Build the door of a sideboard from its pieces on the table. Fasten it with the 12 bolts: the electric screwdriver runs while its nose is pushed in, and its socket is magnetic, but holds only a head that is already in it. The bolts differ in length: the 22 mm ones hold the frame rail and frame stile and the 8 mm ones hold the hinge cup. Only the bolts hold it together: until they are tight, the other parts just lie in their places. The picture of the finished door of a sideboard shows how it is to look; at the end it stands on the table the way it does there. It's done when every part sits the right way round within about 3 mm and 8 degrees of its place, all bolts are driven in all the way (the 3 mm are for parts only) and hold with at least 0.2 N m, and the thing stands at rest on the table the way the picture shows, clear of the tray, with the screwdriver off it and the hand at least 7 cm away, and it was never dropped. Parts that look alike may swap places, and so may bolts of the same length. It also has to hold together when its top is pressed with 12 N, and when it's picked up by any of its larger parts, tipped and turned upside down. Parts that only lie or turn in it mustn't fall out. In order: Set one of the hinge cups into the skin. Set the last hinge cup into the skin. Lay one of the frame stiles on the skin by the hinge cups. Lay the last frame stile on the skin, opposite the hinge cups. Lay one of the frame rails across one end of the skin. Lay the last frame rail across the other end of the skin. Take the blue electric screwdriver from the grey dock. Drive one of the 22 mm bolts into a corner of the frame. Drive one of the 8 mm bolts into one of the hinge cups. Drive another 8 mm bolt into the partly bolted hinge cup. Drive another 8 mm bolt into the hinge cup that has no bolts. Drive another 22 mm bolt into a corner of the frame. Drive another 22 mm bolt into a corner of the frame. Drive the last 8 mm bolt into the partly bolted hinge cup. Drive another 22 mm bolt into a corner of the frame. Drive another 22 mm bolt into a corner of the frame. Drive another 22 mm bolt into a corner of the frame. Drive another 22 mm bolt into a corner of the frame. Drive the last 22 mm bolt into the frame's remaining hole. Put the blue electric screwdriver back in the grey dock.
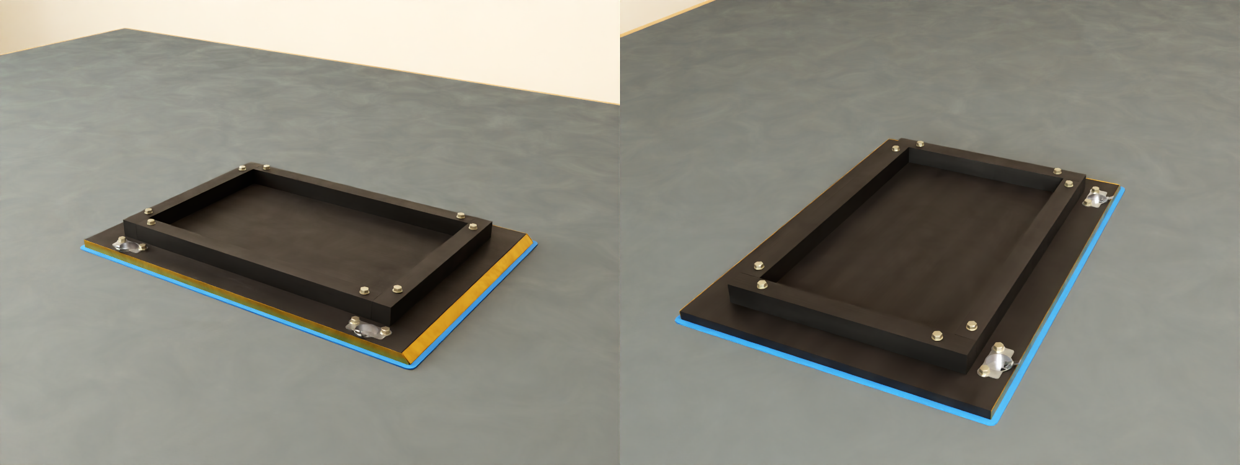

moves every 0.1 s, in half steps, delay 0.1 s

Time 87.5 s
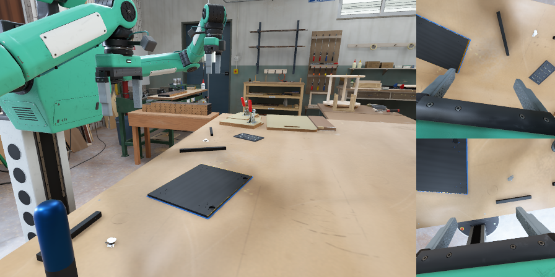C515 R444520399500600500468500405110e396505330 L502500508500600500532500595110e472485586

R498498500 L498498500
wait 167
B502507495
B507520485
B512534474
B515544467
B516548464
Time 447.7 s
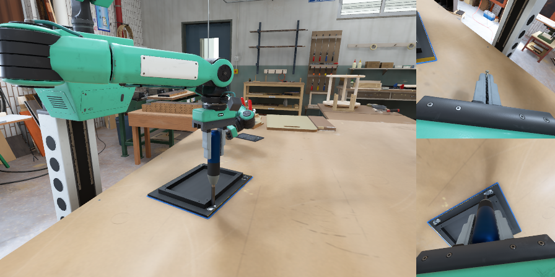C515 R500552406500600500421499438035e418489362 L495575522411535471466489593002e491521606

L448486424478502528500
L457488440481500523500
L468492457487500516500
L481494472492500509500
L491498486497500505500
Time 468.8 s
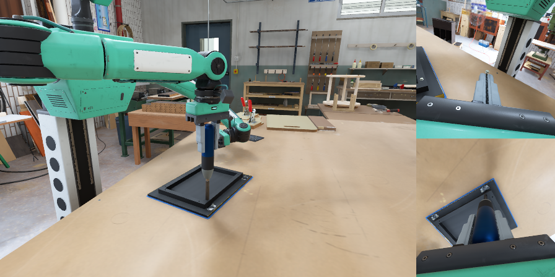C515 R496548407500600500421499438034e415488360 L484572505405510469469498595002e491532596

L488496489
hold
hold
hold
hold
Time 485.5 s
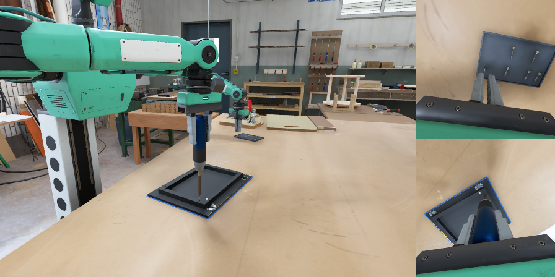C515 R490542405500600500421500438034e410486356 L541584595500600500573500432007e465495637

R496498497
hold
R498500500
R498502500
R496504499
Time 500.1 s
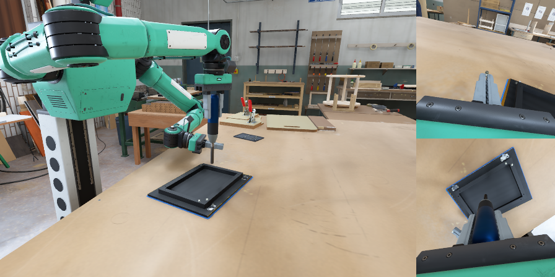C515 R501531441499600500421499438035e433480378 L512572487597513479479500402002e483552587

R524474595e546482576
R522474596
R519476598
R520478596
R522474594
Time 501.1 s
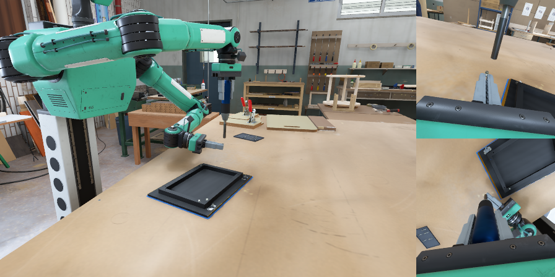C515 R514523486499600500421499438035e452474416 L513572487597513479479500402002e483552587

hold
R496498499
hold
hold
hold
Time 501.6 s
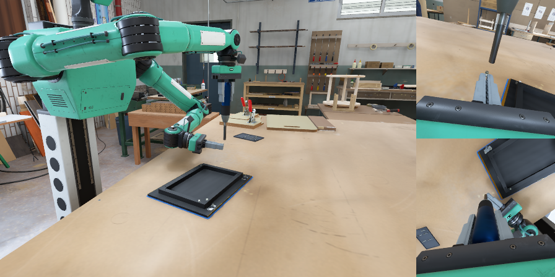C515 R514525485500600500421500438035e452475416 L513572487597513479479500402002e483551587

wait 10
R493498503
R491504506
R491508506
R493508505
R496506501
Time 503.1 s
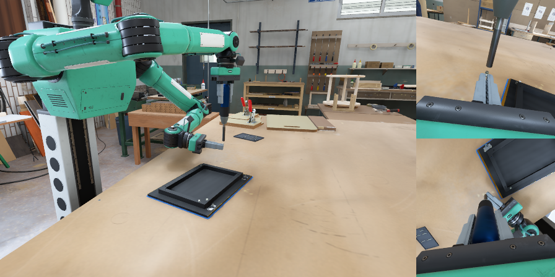C515 R513527487500600500421500438035e452476416 L512572487597513479479500402002e483551587

R496504499
R496502497 L496496499
R496500497
R498504498
R498510500 L498498500
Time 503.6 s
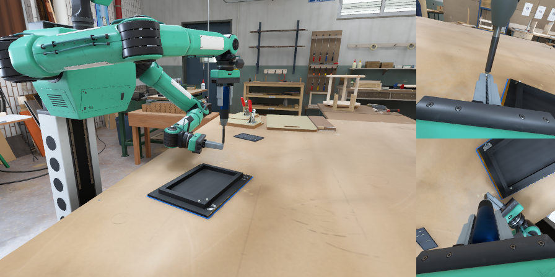C515 R513529487500600500421500438035e452477416 L512572487597513479479500402002e483551587

R498514498
R498516498
R498514498
hold
hold
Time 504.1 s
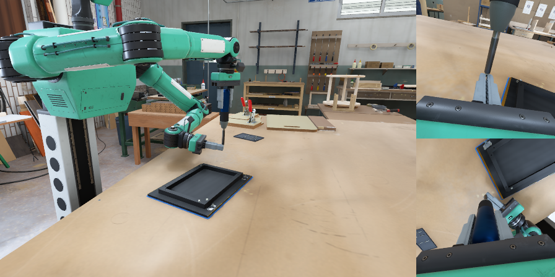C515 R513531487499600500421499438035e452479416 L513573487597514480479500402002e483552587

hold
R498502498
R496496497
R496496499
hold
hold
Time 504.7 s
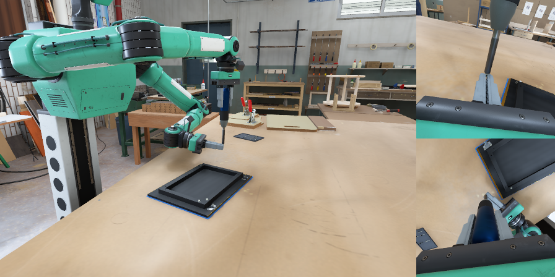C515 R513530487499600500421499438035e452478416 L513572487597513479479500402002e483551587

R498502498
hold
hold
L496494499500500498506
hold
L496494499500500498506
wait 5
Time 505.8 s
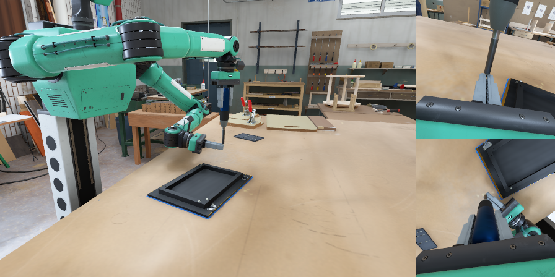C515 R513530487499600500421499438035e452478416 L512572487597513480479500402002e483551587

hold
L498496500498500498500
hold
L496494499
hold
R496492499
R496484499
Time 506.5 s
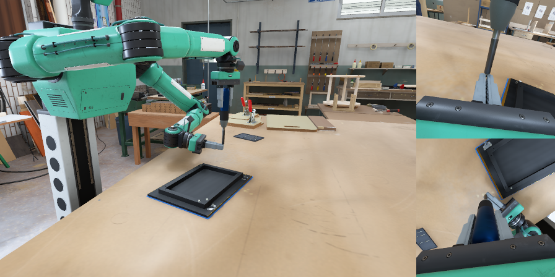C515 R513530487499600500421499438035e452478416 L513572487597513479479500402002e483552587

R496486499
hold
R496496499
R496498499
R496500499
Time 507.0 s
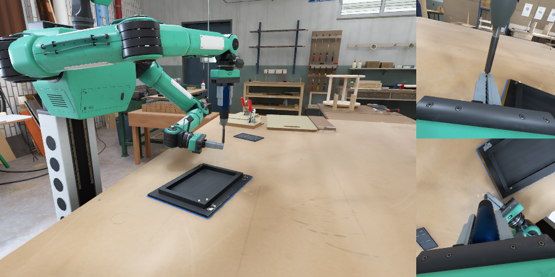C515 R513529487500600500421500438035e452477416 L512571487597512479479500402002e483552587

R496500499
R498506498
R500512498
R500512498
R500510498
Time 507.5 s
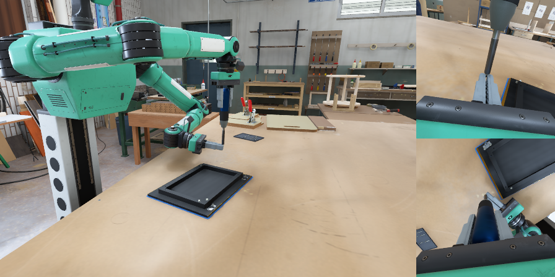C515 R513531487499600500421499438035e452478416 L512572487597514479479500402002e483552587

hold
hold
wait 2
R496498497
R496494497
R496496497
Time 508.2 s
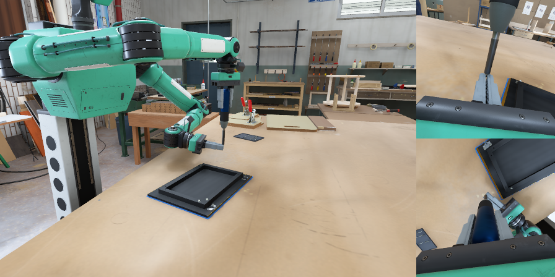C515 R513531487499600500421499438035e452478416 L513572487597514479479500402002e483552587

hold
hold
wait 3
R498498500
R498490500
R498484500
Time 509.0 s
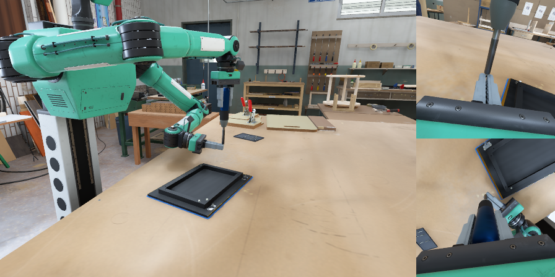C515 R513530487499600500421499438035e452478416 L513572487597513479479500402002e483552587

R498478498
R496478497
L498502500
hold
hold
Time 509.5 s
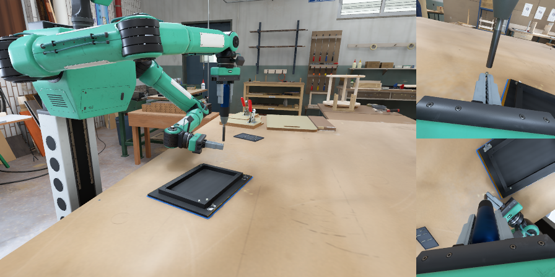C515 R513527486500600500421500438035e452476416 L513572487597512479479500402002e483552587

hold
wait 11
L494496501
L489496502
L483496503
L474494507
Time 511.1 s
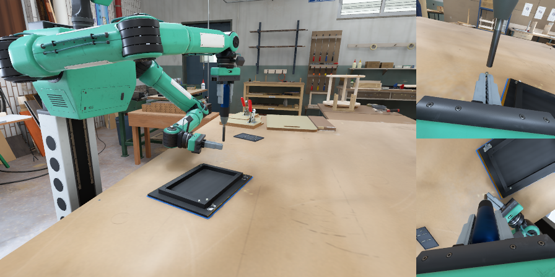C515 R513527487500600500421500438035e452476416 L511572488597513479479500402002e482552587

L477496522497500505500
L499504555489498522500
R498494500 L518510581485494536500
L528512593484492542500
L532512596483490544500
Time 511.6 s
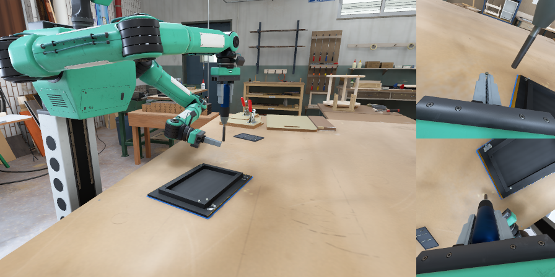C515 R513527487500600500421500438035e452476416 L512573501593530480483488402002e480546599

L530510594484490542500
L530508596484488542500
L530510596485486542500
L531510598488484540500
L532510596488482540500
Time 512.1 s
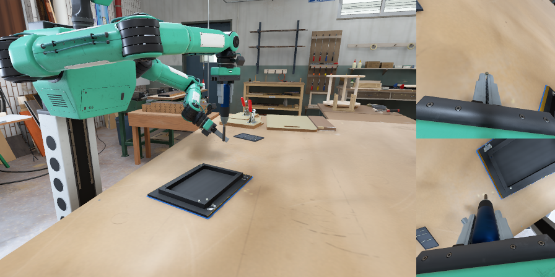C515 R513527486500600500421500438035e452476416 L522577528577562483503471404002e474520624

L530508596488480540500
L527506597490480541500
L527506601492478541500
L527506601494476540500
L525508599496476540500
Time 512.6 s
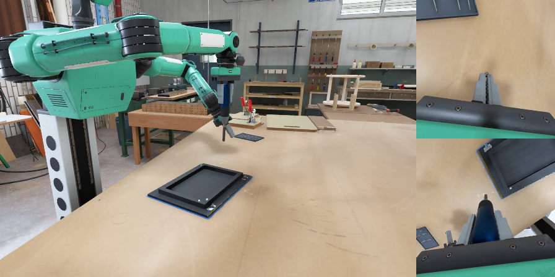C515 R513527486500600500421500438035e452476416 L531580556550586489534469411002e465496637

L527506599496476540500
L526504595498474538500
L524504593500474539500
L523506590502474539500
L521510588505474538500
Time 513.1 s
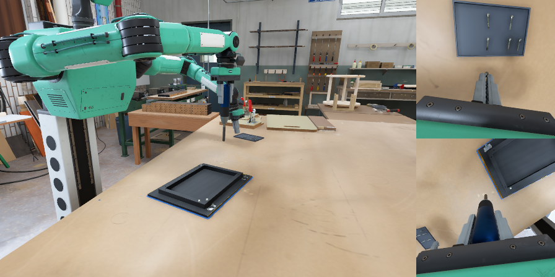C515 R513527486500600500421500438035e452476416 L540582583517598496563486423002e462491639

L518516573504480529500
L507522538503490515500
L499524514
L495522503
L496518499
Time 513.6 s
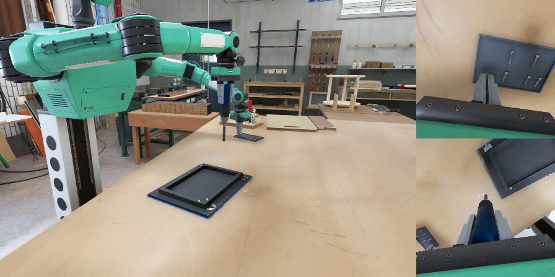C515 R513527486500600500421500438035e452476416 L543588595499600500573500431002e466497636

L498512498
hold
R496496499
hold
L498498500
hold
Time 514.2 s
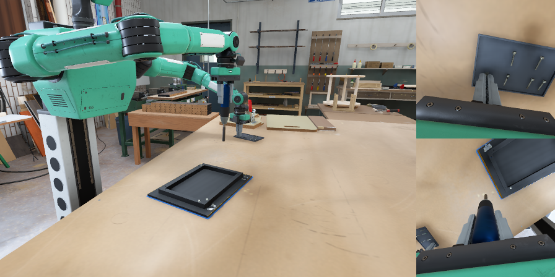C515 R513527486500600500421500438035e452476416 L543590595500600500573500431002e467498635

L498498498500500500514
L498496498500500500510
hold
hold
L496496499
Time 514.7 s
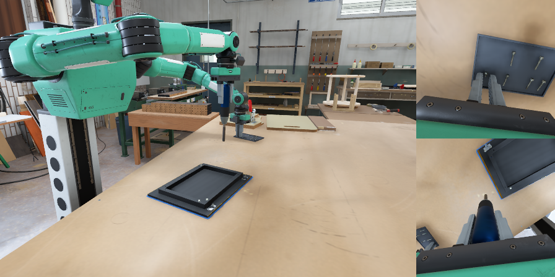C515 R513527486500600500421500438035e452476416 L543590595500600500573500431012e467499635

L496490499
L495484497
L495474497
L495470497
L496474497
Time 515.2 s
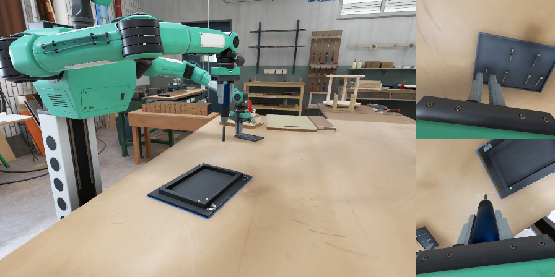C515 R513527486500600500421500438035e452476416 L543587595500600500573500431012e467497636

L496482499
L496490499
hold
hold
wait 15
L498504500
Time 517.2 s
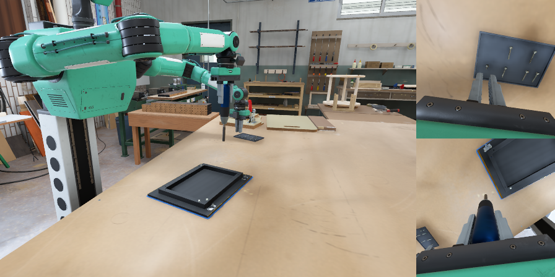C515 R513527486500600500421500438035e452476416 L543584594500600500573500431012e466496636

L500512500
L500522500500500498500
L500530500
L500526500
L498514500
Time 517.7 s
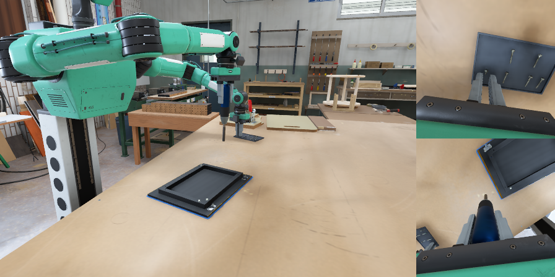C515 R513527486500600500421500438035e452476416 L543590594500600500573500431012e467498635

L498504500
hold
L496504499
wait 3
L496504499500500500495
L496504501
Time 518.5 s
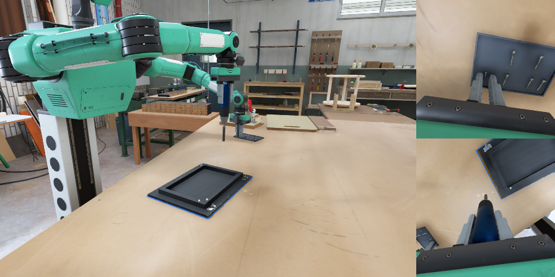C515 R513527486500600500421500438035e452476416 L543591595500600500573500431012e467499635

L494504501
L496504501500500500497
hold
hold
hold
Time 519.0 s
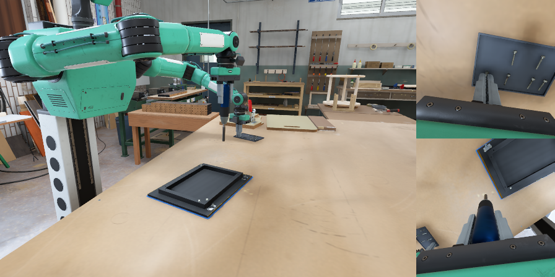C515 R513527486500600500421500438035e452476416 L543591595500600500573500431002e467499635

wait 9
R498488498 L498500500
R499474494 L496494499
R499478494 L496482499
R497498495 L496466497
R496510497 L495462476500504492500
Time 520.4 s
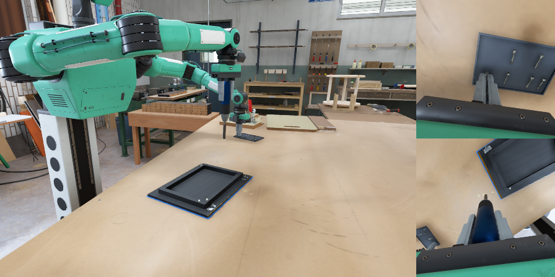C515 R514524486500600500421500438035e452475415 L543589595500600500573500431002e467498636

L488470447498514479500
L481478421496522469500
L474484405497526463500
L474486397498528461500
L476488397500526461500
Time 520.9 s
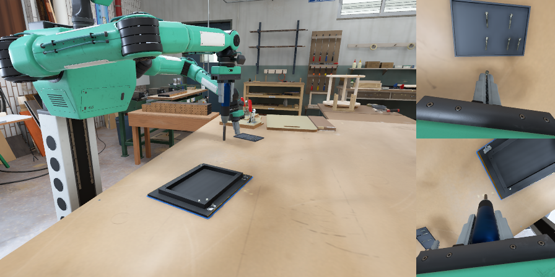C515 R513526486500600500421500438035e452476415 L538582576525597496557482420002e463492638

L475490399502526462500
L474490395504526460500
L472488396504524458500
L469488400506522458500e532554474
L469486400511522457500
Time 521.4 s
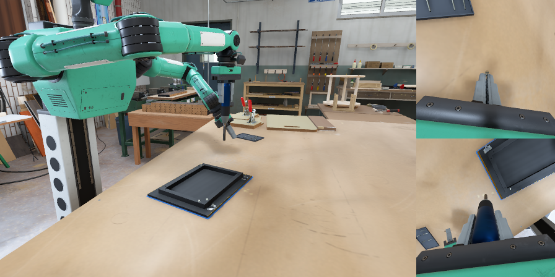C515 R514526486500600500421500438035e452476415 L531580548557581488527468409002e466500636

L471482398511522457500
L469484398513520458500
L469482398513516458500
L470480396515514456500
L474482397517514456500
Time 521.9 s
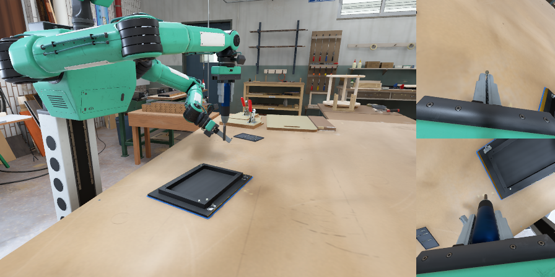C515 R514526486500600500421500438035e452476415 L523576520582555483497474404002e476522622

L473484401517512456500
L474486405517510456500
L475486413516508460500
L475488424515506466500
L479490443511504474500e510530439
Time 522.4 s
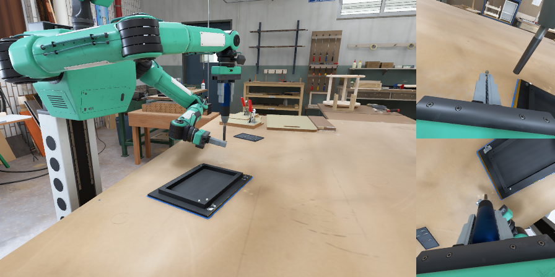C515 R514526486500600500421500438035e452476416 L515572494595522480481493402002e481547597

R496496499 L485494462507504483500
L492496480504502491500
L494498491
hold
hold
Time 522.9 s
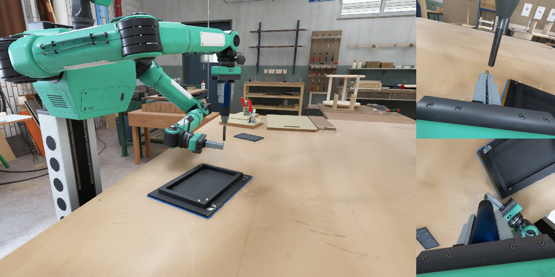C515 R513526486500600500421500438035e452476416 L513571487597512479479500402002e482552587

hold
hold
hold
hold
L498498500
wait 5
R496498499
R495502503
R493506505
R493506505
R495504503 L498496500
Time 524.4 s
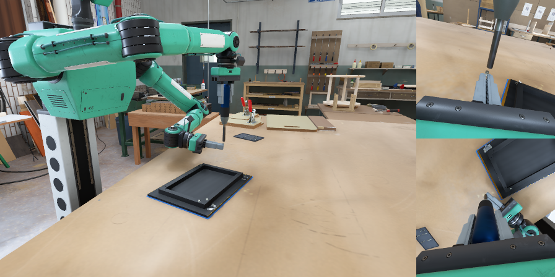C515 R513527486500600500421500438035e452477416 L513571487597512479479500402002e483552587

R496502501
R496502499
R498506500
R498510500
R498514498
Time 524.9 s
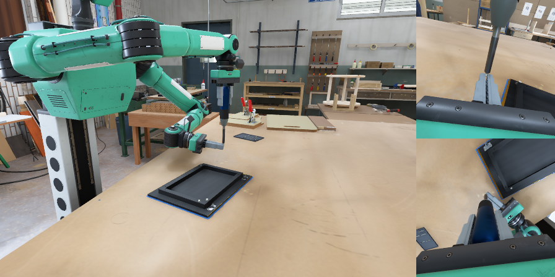C515 R513529487500600500421500438035e452478416 L513571487597513479479500402002e483552587

R498512498
R498508498
hold
R496504499
R496500499
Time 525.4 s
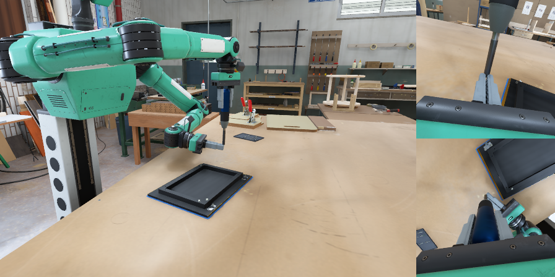C515 R513531487499600500421499438035e452479416 L513572487597513479479500402002e483552587

R496494499
R494492499
hold
R496498499
hold
